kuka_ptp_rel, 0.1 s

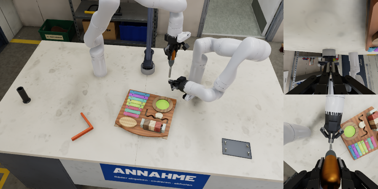R joints 47 35 -54 76 28 82 -50, 169 149 288, 1 1 -100, 77 -64 0, 34. L joints -23 57 -22 128 -27 53 -16, 186 167 90, -64 -64 -42, 71 -71 0, 4. Camera 1191 87 1103, -65 -7 -75, -11 99 0

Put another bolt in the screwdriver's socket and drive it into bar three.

R: PTP_REL {A1 0.04, A2 0.15, A3 0.14, A4 0.37, A5 0.10, A6 -0.48, A7 -0.12}
R: GRIP(0.0)
L: GRIP(0.0)
